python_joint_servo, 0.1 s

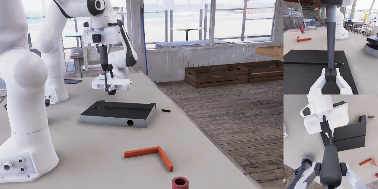R joints 28 -6 29 129 3 55 4, 341 69 307, 2 2 -100, 77 -64 0, 38. L joints 3 26 12 143 77 81 12, 346 79 112, -42 -90 -11, -91 42 0, 2. Camera 260 -1189 486, 19 93 -31, 98 -21 -4
right.servo_j([0.486, -0.101, 0.498, 2.248, 0.049, 0.957, 0.078])
right.gripper.move(0.038)
left.servo_j([0.056, 0.460, 0.203, 2.502, 1.339, 1.410, 0.207])
left.gripper.move(0.002)

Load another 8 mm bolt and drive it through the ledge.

right.servo_j([0.486, -0.098, 0.499, 2.256, 0.049, 0.943, 0.078])
right.gripper.move(0.000)
left.servo_j([0.056, 0.458, 0.203, 2.503, 1.339, 1.414, 0.208])
left.gripper.move(0.004)
